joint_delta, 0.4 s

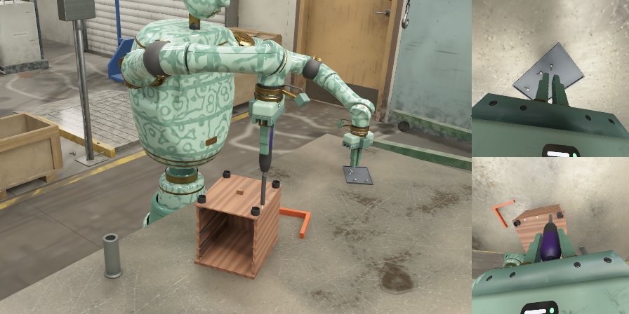R joints 120 32 -111 56 -107 115 -37, 608 -305 356, 0 0 -100, 34 -94 0, 31. L joints 72 57 -86 75 -123 83 156, 511 422 43, 0 0 -100, 34 94 0, 8. Torso joints 319. Base. Camera 1248 -1213 809, -58 71 -40, 77 64 3

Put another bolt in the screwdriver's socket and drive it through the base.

R497504503510500495509490 L500500500500500499500501 B500500500
